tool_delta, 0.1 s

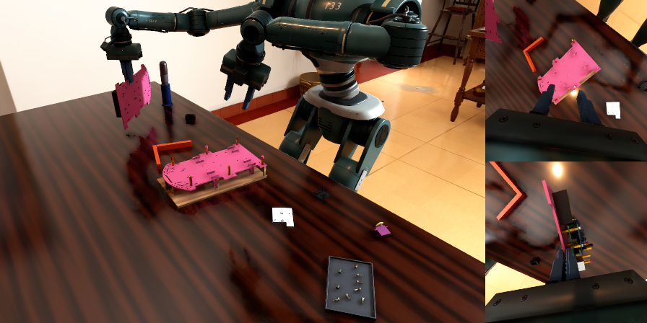R -403 437 1306, 3 100 0, -99 3 13, 3. L -15 368 934, -23 93 29, 87 33 -37, 44. Base. Camera 634, 0 51 86, 100 0 0

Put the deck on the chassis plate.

R503491495497503522497 L483523520516510479460 B500500500
